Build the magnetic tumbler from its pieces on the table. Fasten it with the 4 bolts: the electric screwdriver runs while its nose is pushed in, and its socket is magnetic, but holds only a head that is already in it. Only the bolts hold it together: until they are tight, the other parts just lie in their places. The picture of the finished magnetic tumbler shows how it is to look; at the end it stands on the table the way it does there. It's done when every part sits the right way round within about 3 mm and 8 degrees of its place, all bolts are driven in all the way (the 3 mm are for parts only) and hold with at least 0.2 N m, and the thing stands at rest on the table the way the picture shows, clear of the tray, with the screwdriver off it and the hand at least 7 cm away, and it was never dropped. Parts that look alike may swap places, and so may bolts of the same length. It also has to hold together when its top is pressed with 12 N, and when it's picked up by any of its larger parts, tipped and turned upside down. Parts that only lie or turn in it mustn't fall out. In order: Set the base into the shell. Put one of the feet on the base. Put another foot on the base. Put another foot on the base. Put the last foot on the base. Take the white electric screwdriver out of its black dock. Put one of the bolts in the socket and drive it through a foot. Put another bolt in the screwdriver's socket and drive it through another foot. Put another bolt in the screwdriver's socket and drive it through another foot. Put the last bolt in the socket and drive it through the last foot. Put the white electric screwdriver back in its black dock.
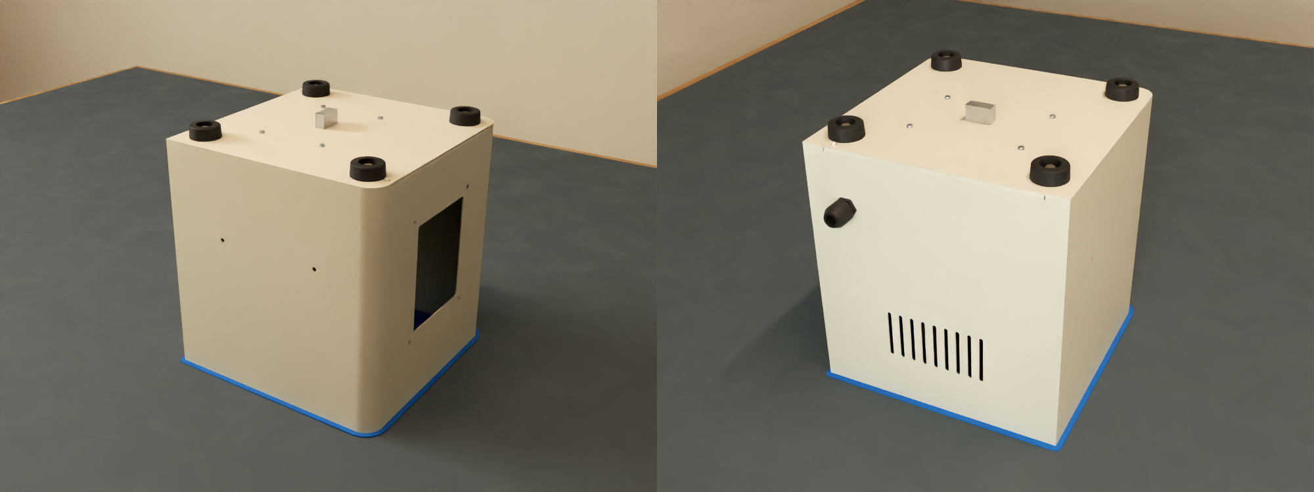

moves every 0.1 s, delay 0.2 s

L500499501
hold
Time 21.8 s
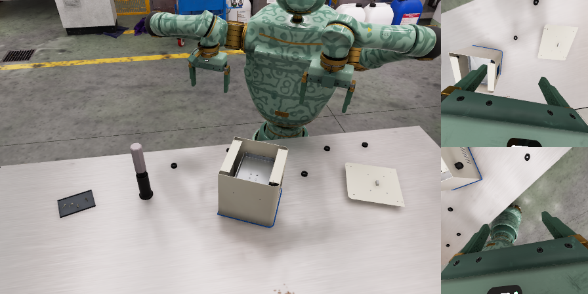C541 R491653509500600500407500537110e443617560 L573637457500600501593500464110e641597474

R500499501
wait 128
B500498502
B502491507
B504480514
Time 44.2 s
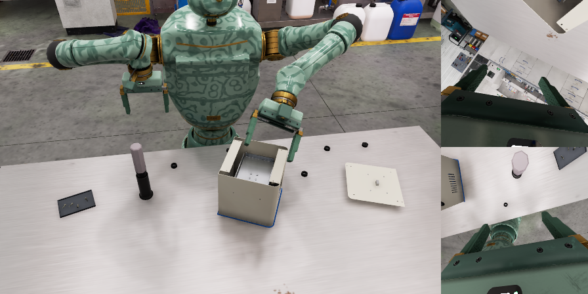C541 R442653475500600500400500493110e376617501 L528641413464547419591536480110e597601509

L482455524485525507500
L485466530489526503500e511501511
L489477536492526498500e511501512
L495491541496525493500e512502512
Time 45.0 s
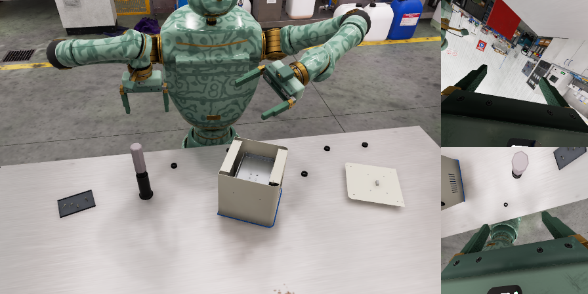C541 R442653475500600500400500493110e376617501 L516615435413521456549528417110e607601518

L533528529510510477500e509502511
L540528525511505476500e508501510
L546529521513501475500e507502510
L550527518513497475500e506502510
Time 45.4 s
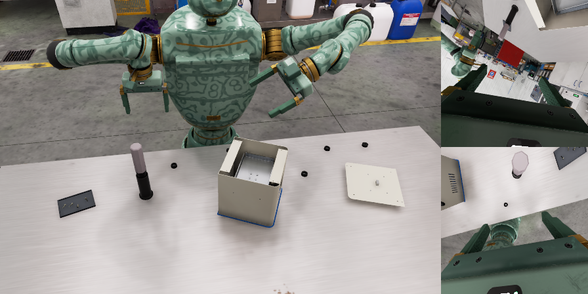C541 R442653475500600500400500493110e376617501 L529627450418553480538525411110e612603524

L553524515513493476500e506502509
L554518514513490477500e506502509
L553514514512488478500e505502507
L551512512512486480500e504502507
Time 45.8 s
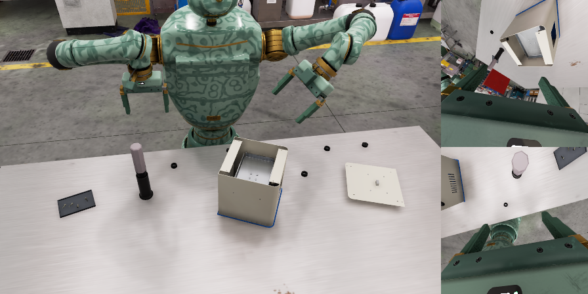C541 R442653475500600500400500493110e376617501 L551639457442581488552525419110e615605529

L548508512511484481500e504501507
L545505512510483483500e504502506
L541502512508483485500
L536501512507483487500e503502506
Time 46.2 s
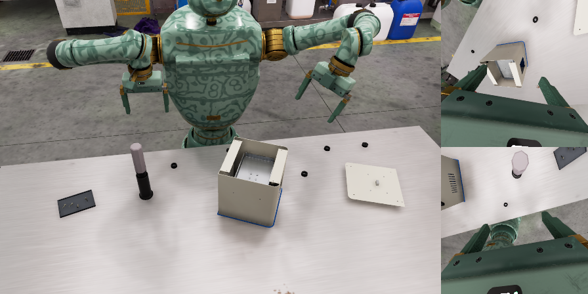C541 R442653475500600500400500493110e376617501 L570643461466594492572520434110e617606531

L532499511506484488500
L528498510505485490500e502503504
L524497510504486492500
L520498509504487493500e502502502
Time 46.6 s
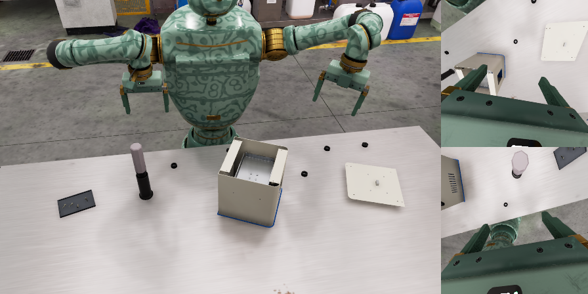C541 R442653475500600500400500493110e376617501 L588644466488599497590509458110e619607535

L515497507503490494500
L511498506502492496500
L508499504501494497500
L505499502501497498500
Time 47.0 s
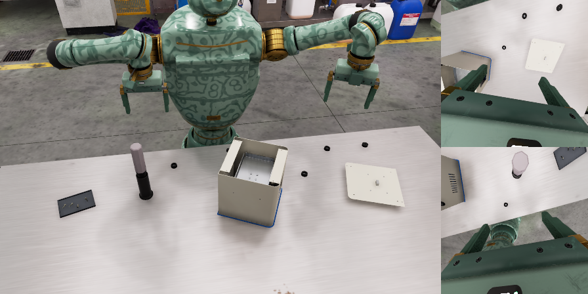C541 R442653475500600500400500493110e376617501 L595643469497600500596503473110e620607536

hold
L500499501500500500500
hold
hold
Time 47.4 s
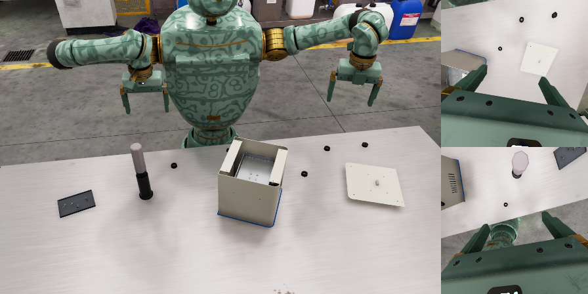C541 R442653475500600500400500493110e377617501 L597643470500600501598500479110e620607536

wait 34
L501499500e501504498
L508496498
L516497495500500500497e501504497
L523512491
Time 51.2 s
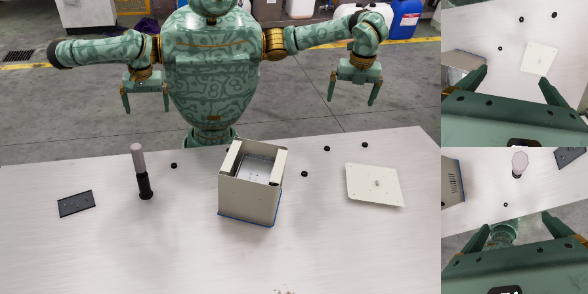C541 R442653475500600500400500493110e377617501 L598643470500600501598500479110e620608536

L528530489500499500483
L529538488
L527539489499500500484
L524539490
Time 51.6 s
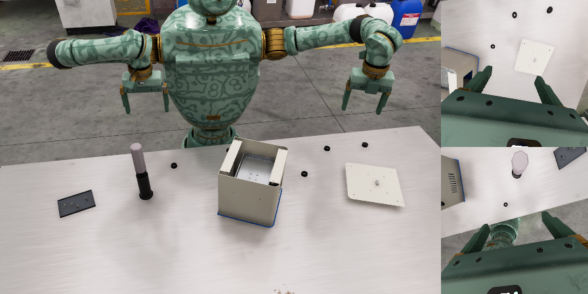C541 R442653475500600500400500493110e376617501 L608651466499600501598501479091e621612535

L524540490499500499483
L524542490
L524544490500500500484
L523543490
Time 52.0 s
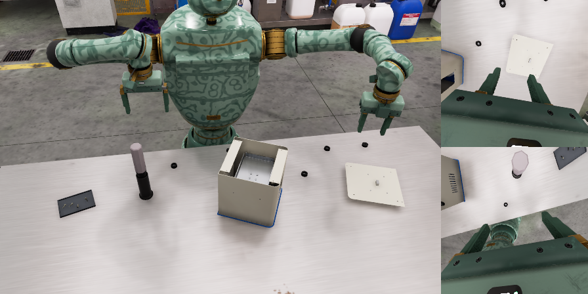C541 R442653475500600500400500493110e376617501 L620671460500600501598501479058e623621532

L521543489499500499488
L519544491
L517544493
L516542494499500500500
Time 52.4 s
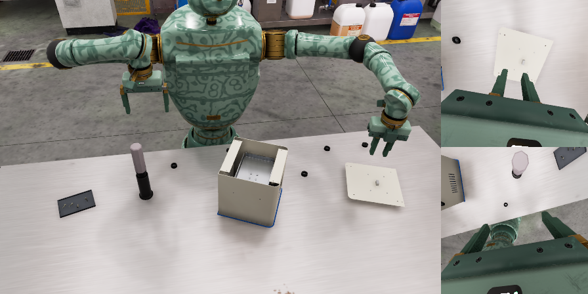C541 R442653475500600500400500493110e376617501 L629687456500600502598501479030e622627529

L514538496
L508530497
L504522498
L501512499
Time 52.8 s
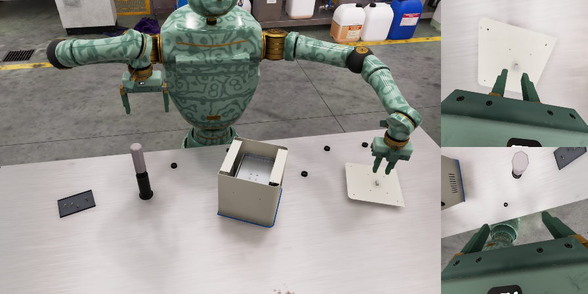C541 R442653475500600500400500493110e376617501 L636706454499600502598501479030e620636523

hold
hold
L500499501
hold
hold
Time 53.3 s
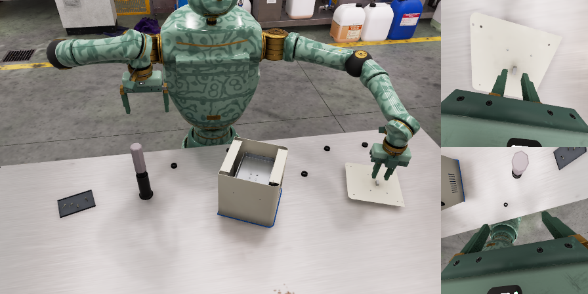C541 R442653475500600500400500493110e376617501 L636710454500600501598501479030e620637522

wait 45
L500500500
L500509501
L500518501e499504497
L500518501
L500512500
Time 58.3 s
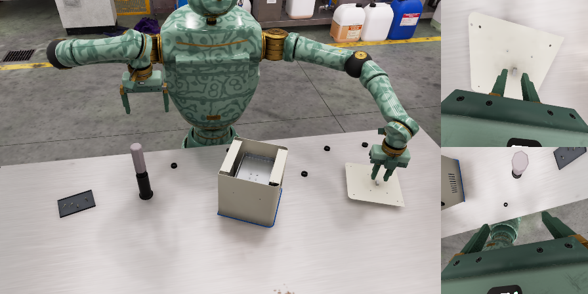C541 R442653475500600500400500493110e376617501 L636714454499600501598501479030e620638522

L500505501
hold
hold
L500499500500500500470
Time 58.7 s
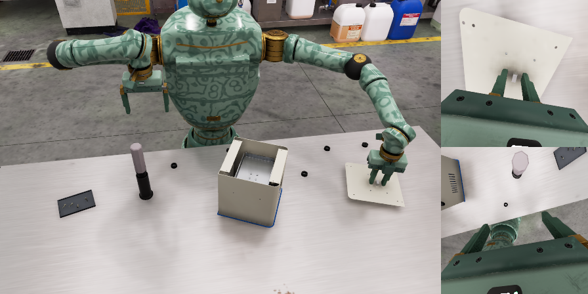C541 R442653475500600500400500493110e377617500 L636717454500600501598501479030e619640521

hold
hold
hold
hold
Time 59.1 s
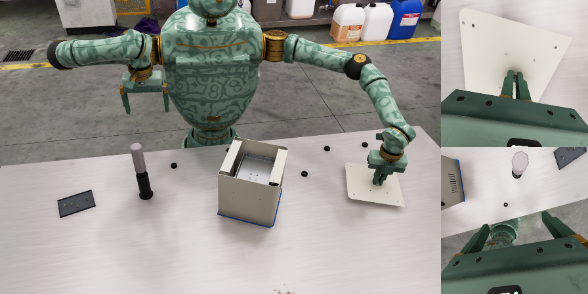C541 R442653475500600500400500493110e377617500 L636717454500600501598501479008e619639521

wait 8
L500492501500501500500
L500480501
L498467501499507500500
L496458500499516500500
L495456499500523500500
L494459498500526500500
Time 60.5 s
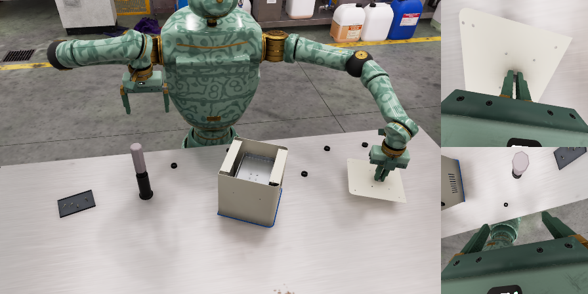C541 R442653475500600500400500493110e377617500 L636708454500600500596500471008e621634524

L492463497500528500500
L490464497500528500500
L488465495500527500500
L486466494500527500500
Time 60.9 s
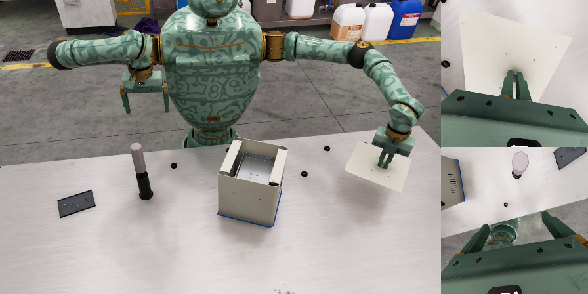C541 R442653475500600500400500493110e377617500 L633694453500600501581501441008e621629525

L483467494500527500500
L481468494500527500500
L479470493499527500500
L476472492499527500500
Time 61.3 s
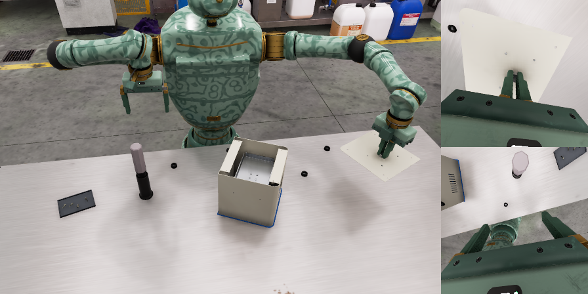C541 R442653475500600500400500493110e377617500 L627680451500600501550501413008e619623523

L474475492500527500500
L473477493500527500500
L472478493500527500500
L470480492500527500500
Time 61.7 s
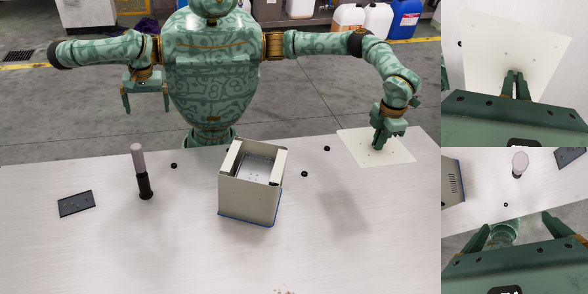C541 R442653475500600500400500493110e377617500 L618669448500600501511501401008e616617520

L467483492500527500500e487486490
L466486492500527500500
L467488492500527500500
L466490492500526501500
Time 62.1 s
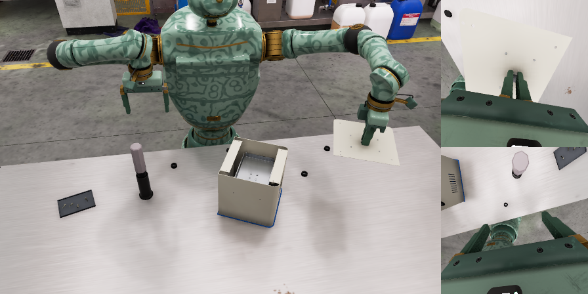C541 R442653475500600500400500493110e377617500 L603661444500600501465501406008e609610515

L466492492500526500500
L466493492500527500500
L466495493499527500500
L466497493499527500500
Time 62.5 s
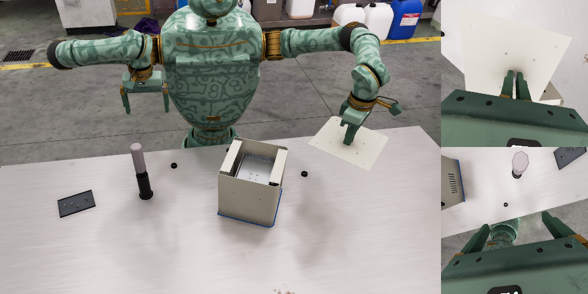C541 R442653475500600500400500493110e377617500 L590658441500600501434501424008e605608511

L466498494500527500500
L466499495500527501500
L466500496500527501500
L466501496500526500500
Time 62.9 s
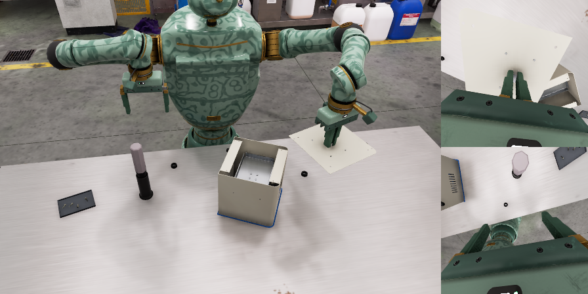C541 R442653475500600500400500493110e377617500 L576658437500600501410501457008e598607506

L466502496500526500500
L466504497500527500500
L466505499500525500500
L464506502500522500500
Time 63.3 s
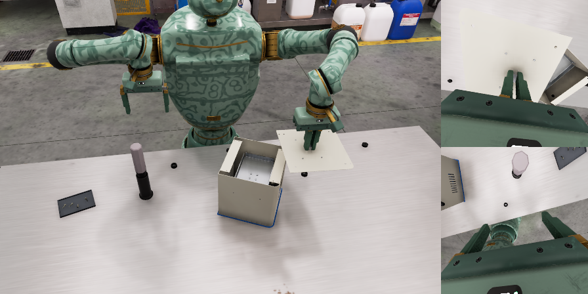C541 R442653475500600500400500493110e377617500 L561659435500600501400500497008e591607501

L467506504499516500500
L474505506
L483503505500502501500
L493500503
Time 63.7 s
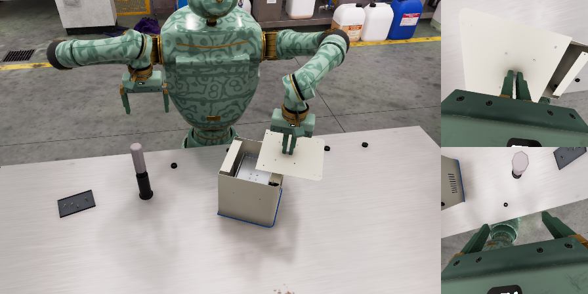C541 R442653475500600500400500493110e377617500 L546663435501600500404500529008e584608496

hold
hold
hold
hold
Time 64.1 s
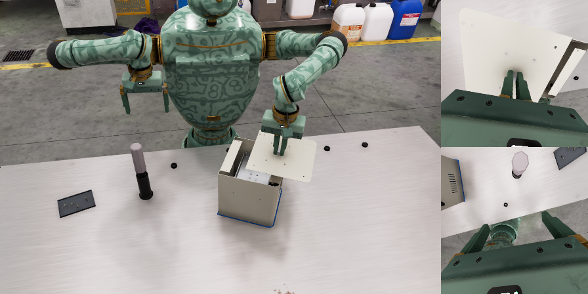C541 R442653475500600500400500493110e377617500 L541664436500600501405499531008e583608495

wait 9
L493498503
L482500507
L474502510
L471502510
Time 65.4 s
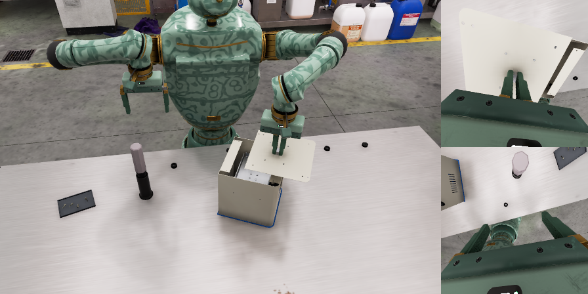C541 R442653475500600500400500493110e377617500 L540664437500600501405500531008e583608495

L471502510
L472503509
L478506508500500500500
L487512505
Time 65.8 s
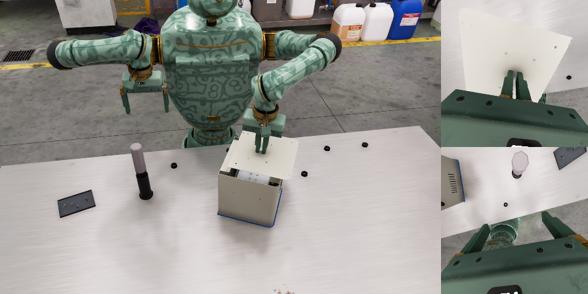C541 R442653475500600500400500493110e377617500 L527667441500600501405500531008e578609493

L495513502
L499511501
L500506500
L500503501
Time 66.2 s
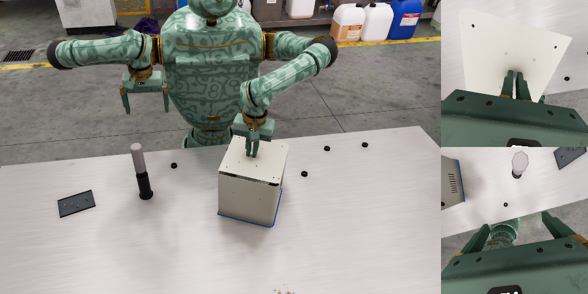C541 R442653475500600500400500493110e377617500 L522672442500600501405500531008e575611491

L500502501
L500502501
hold
L500498501
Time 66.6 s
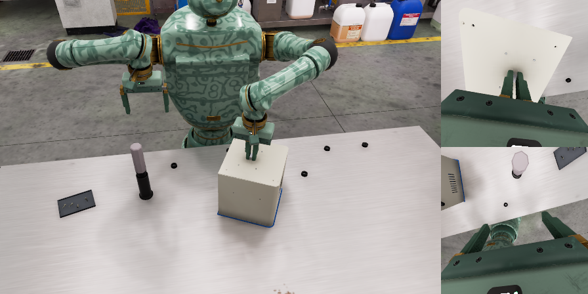C541 R442653475500600500400500493110e377617500 L522675442500600500405500531008e576613490

hold
hold
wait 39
L500499501500500500518
hold
